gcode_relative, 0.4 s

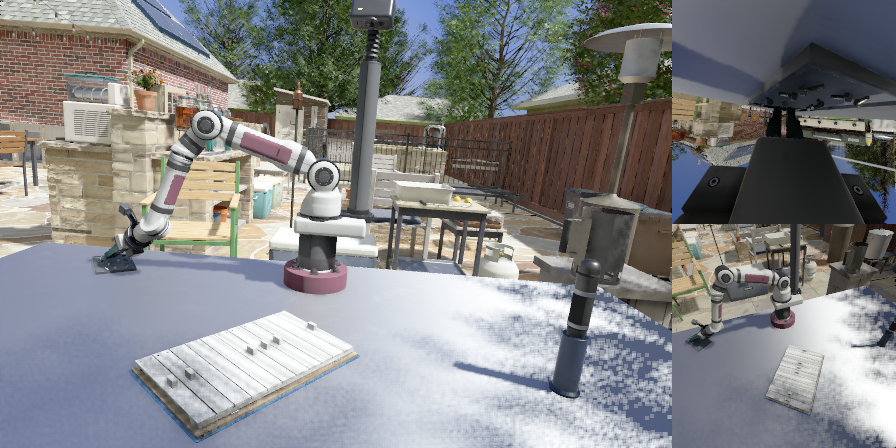R -50 -581 18, -46 -73 -50, 85 -53 0, 6. Camera 1064 57 396, -98 -1 -21, -3 100 7

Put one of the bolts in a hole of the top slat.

G91 G1 X16.2 Y26.7 Z21.3 A4.0 B-1.3 C1.6 S0.0
